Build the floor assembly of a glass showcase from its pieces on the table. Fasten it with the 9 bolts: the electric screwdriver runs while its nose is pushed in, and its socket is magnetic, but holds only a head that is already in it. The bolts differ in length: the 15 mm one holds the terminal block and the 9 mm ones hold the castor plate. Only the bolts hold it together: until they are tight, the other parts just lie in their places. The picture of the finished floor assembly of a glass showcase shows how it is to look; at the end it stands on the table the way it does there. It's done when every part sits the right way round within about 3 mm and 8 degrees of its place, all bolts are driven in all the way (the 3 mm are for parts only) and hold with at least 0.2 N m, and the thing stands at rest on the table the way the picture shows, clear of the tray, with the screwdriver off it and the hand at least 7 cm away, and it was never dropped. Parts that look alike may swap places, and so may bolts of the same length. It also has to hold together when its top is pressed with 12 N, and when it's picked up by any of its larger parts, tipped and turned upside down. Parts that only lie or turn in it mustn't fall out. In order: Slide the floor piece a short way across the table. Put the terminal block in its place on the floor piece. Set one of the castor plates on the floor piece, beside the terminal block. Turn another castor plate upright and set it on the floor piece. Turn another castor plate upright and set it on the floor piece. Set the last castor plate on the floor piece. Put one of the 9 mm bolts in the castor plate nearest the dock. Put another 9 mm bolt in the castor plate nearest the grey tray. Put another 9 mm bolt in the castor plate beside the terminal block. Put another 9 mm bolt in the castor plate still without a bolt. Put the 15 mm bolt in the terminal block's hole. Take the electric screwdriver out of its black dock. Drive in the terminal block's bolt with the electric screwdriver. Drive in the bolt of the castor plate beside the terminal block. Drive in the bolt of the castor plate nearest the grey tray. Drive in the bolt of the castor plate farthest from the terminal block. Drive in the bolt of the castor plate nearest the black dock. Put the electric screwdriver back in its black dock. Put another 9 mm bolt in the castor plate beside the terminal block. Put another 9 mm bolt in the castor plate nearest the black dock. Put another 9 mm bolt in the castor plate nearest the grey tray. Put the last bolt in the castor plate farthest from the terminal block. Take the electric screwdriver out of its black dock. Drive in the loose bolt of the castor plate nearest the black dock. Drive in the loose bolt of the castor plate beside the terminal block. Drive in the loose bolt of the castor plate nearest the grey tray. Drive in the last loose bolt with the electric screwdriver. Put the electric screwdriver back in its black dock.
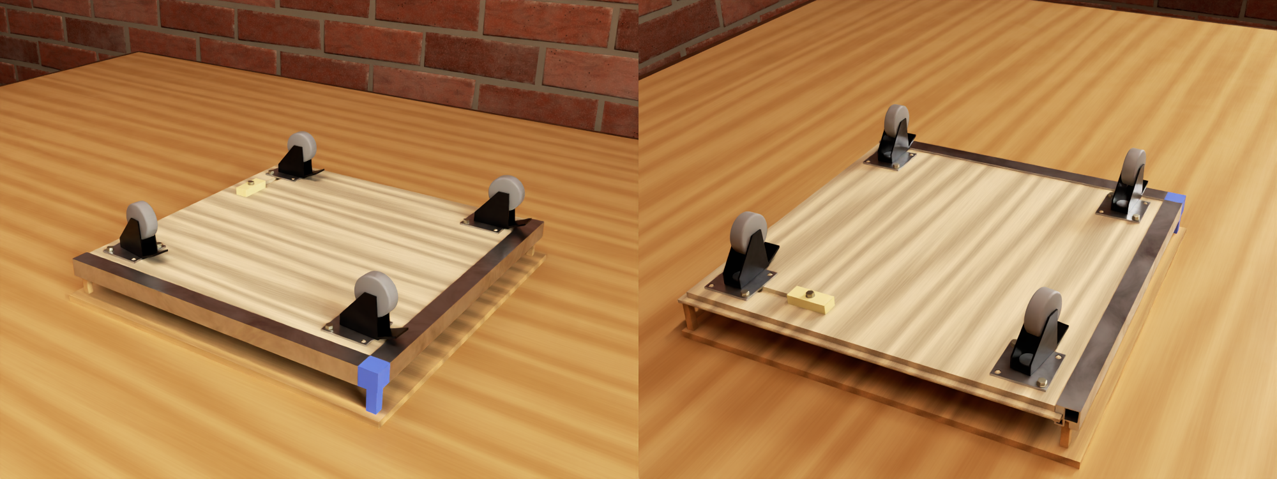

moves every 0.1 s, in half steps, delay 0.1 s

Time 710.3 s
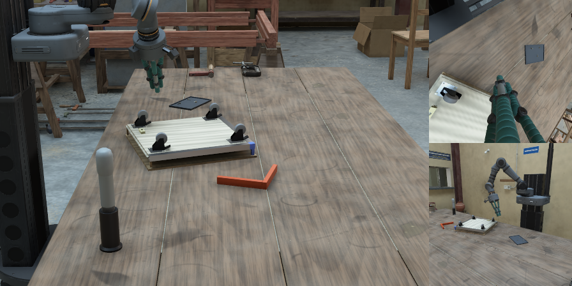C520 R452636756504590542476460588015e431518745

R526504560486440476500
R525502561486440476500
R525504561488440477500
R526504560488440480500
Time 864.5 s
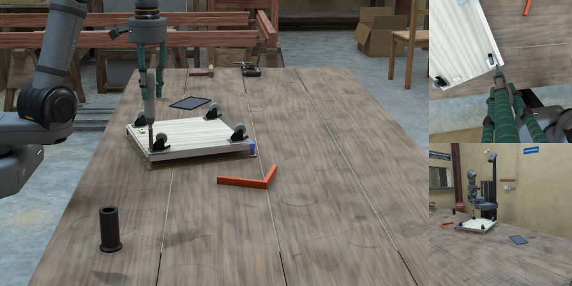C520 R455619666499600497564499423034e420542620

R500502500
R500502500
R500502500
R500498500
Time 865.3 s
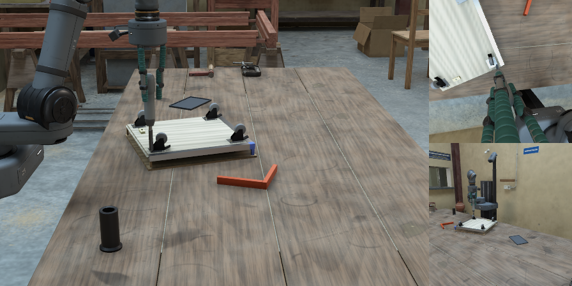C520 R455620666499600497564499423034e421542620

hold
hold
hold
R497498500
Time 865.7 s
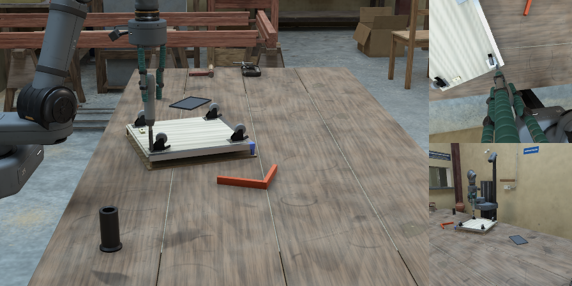C520 R455620666499600497564499423034e421542620

hold
R497500500
R497500500
hold
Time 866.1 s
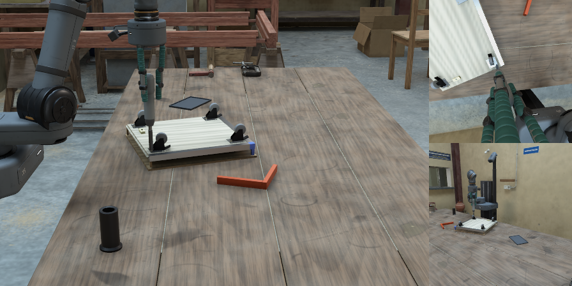C520 R455620666500600497564498423034e420542620

hold
R501500498
R506500499
R507500501
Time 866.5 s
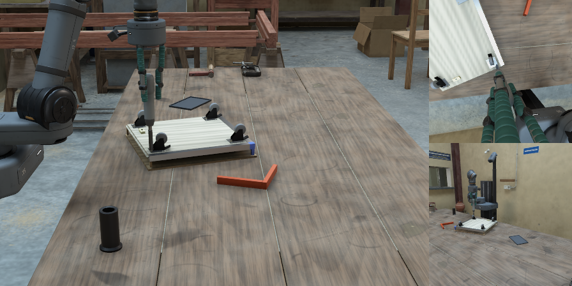C520 R455620666500600497564498423034e420542620

R507500501
hold
hold
R500500500
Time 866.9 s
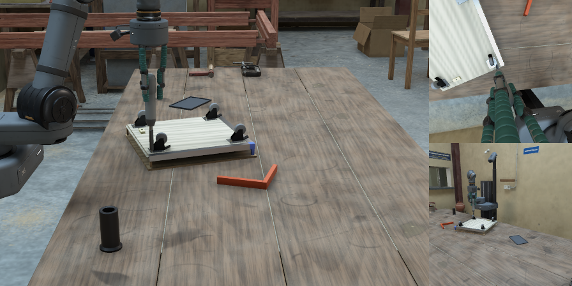C520 R456620666499600497564499423034e421542621

R497500500
hold
hold
hold
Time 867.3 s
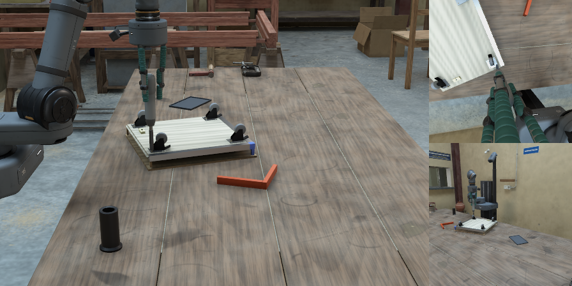C520 R456620666499600497563498423034e421542620

hold
R500498500500498500500
R500498500500494500500
R500498500500490500500
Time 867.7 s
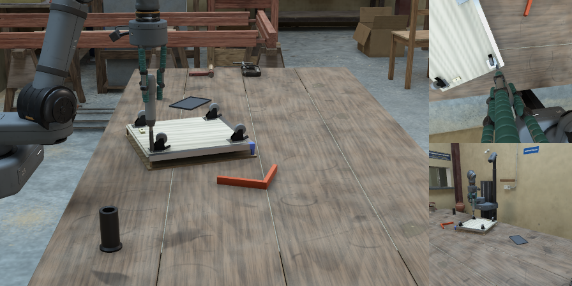C520 R456620666499600497564499423034e421542620

R502500501500488500500
R502500501500488500500
R502500501500488500500
R500500500501488498500
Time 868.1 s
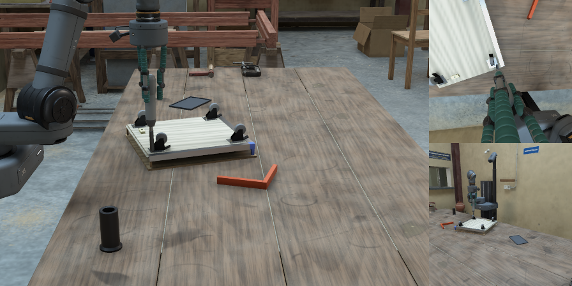C520 R456620666499600497570499429034e421542621

R499498502501488498500
R499498502500488500500
R499500502500488500500
R497500500503488500500
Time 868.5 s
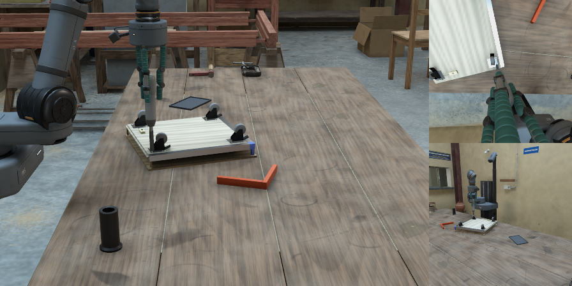C520 R456620666500600497576499435034e421542621

R497498497503488500500
R498498499502488501500
R500500500499488502500
R500500500499488502500
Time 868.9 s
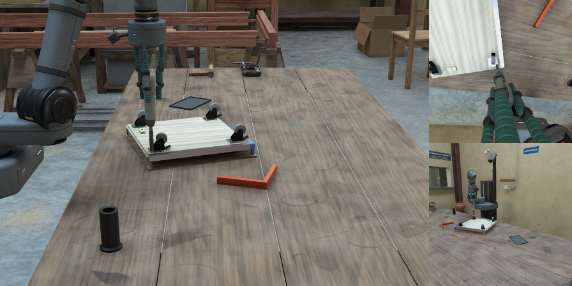C520 R456620666500600498582499443034e420542620

R500500497500488500500
R500500497502488501500
R501498498500488500500
R503500500499490502500
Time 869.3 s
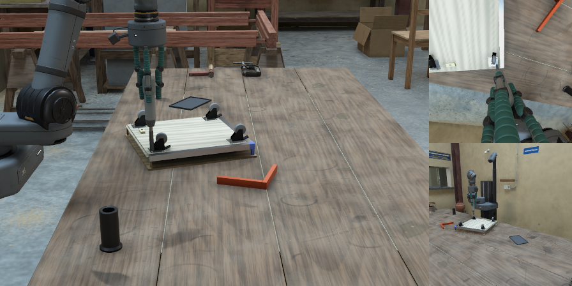C520 R456620665500600499587499451034e420542619

R502500501499488502500
R502500501500488500500
R499498502500488500500
R497498500500488500500
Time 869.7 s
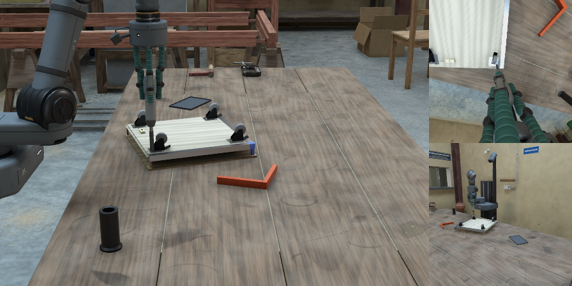C520 R456620666500600498591499460034e421542620

R497500500500488500500
R498500499500490500500
hold
hold
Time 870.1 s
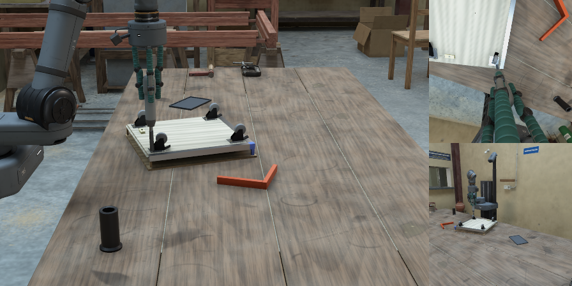C520 R456620666501600498595499468034e421542619

hold
hold
hold
R500502500
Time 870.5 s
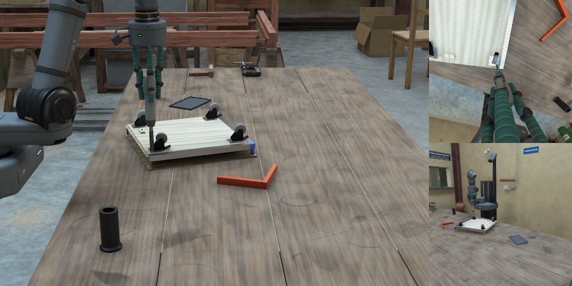C520 R456620666500600498595499468034e421542619

R500506500
hold
R500506500
R500506500
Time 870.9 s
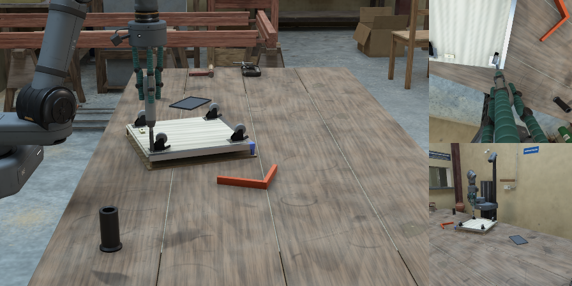C520 R456621666500600498595499468034e421542619

R500506500
R500506500
R500508500
hold
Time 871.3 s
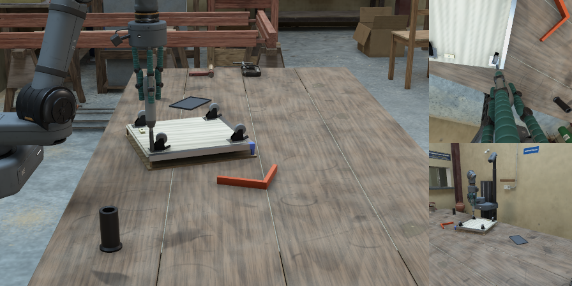C520 R456621666500600498595499468034e421542620

hold
hold
hold
R500508500
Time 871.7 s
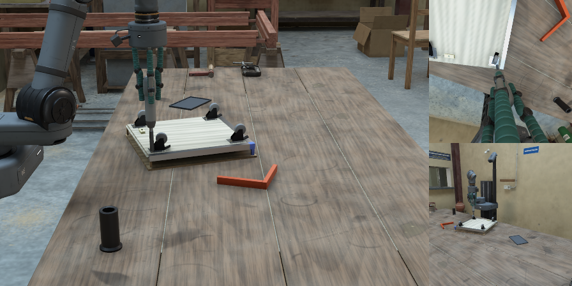C520 R456621666500600498595499468034e421542620

hold
hold
hold
hold
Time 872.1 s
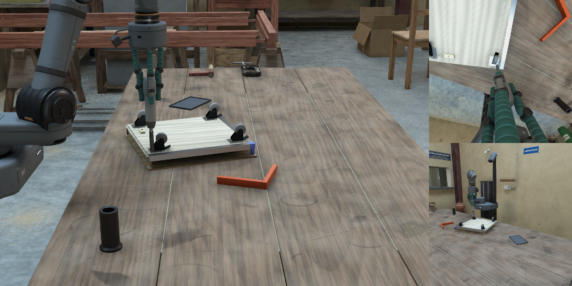C520 R456621666500600498595499468034e421542620

hold
R500508500
hold
hold
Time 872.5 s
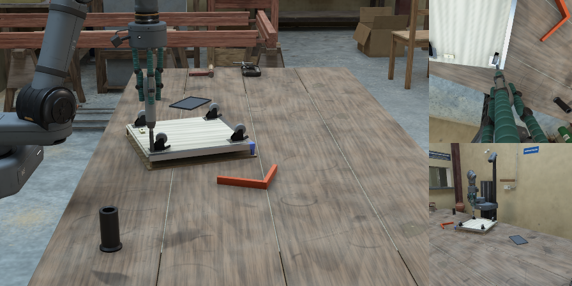C520 R456622666500600498595499468034e421542620

hold
hold
R500508500
hold
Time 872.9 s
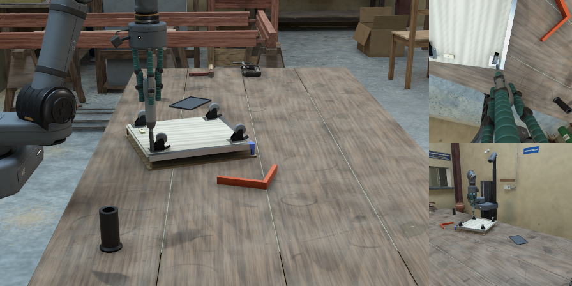C520 R456622666500600498595499468034e421542620

hold
hold
hold
hold
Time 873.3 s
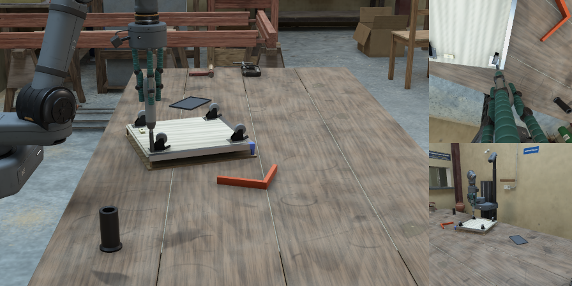C520 R456622666500600498595499468034e421542620

R500508500
hold
hold
hold
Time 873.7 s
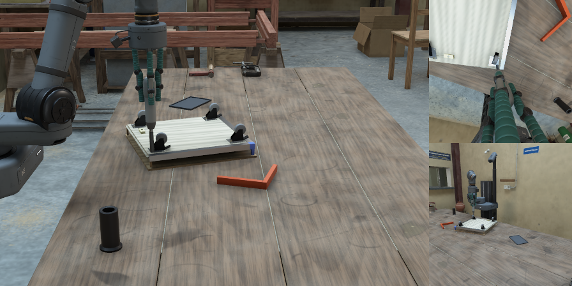C520 R456622666501600498595499468034e421542620

hold
R500508500
hold
hold
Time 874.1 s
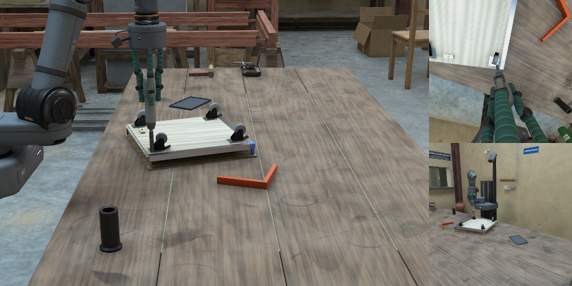C520 R456622666501600498595499468034e421542620

hold
hold
hold
hold
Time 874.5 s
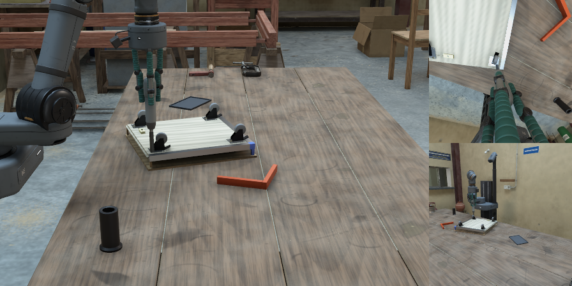C520 R456622666501600498595499468033e421542620

hold
hold
hold
hold
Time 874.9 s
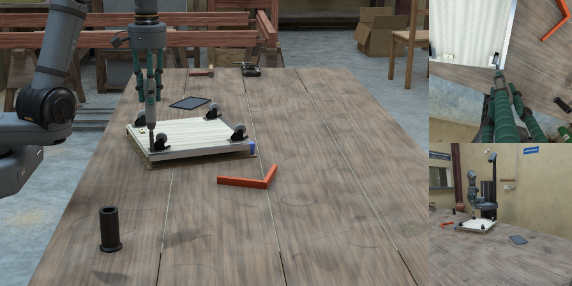C520 R456622666501600498595499468033e421542620

hold
hold
hold
hold
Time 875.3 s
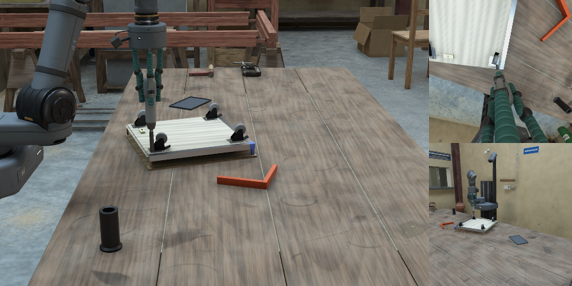C520 R456622666501600498595499468033e421542620

hold
hold
hold
hold
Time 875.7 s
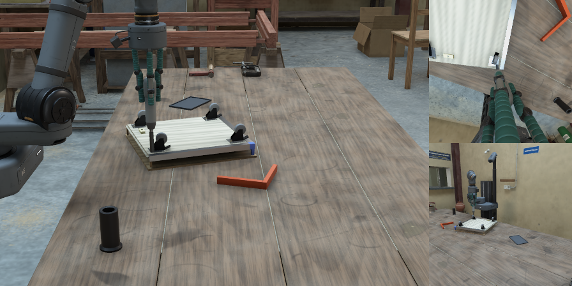C520 R456622666501600498595499468033e421542620

hold
hold
hold
hold
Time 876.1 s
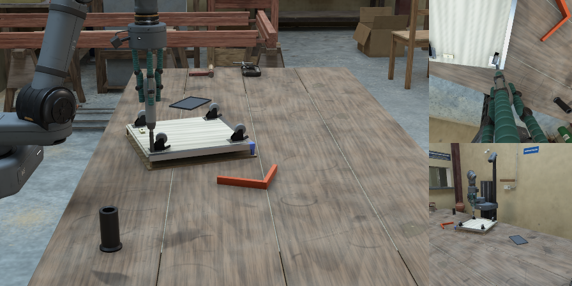C520 R456622666501600498595499468033e421542620

hold
hold
hold
hold
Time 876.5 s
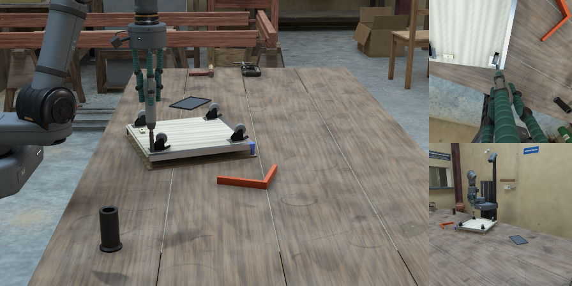C520 R456622666501600498595499468033e421542620

hold
hold
hold
hold
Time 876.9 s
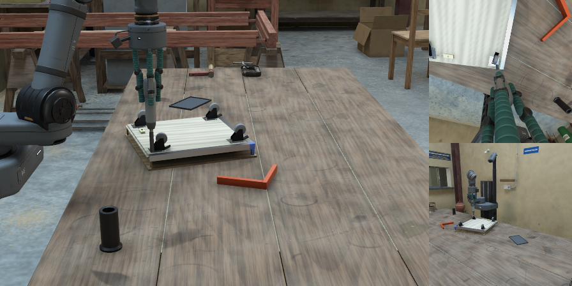C520 R456622666501600498595499468033e421542620

hold
hold
hold
hold
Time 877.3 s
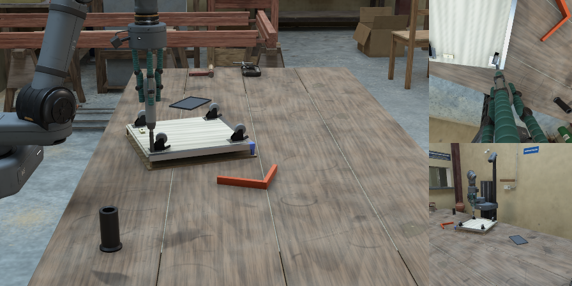C520 R456622666501600498595499468033e421542620

hold
hold
hold
hold
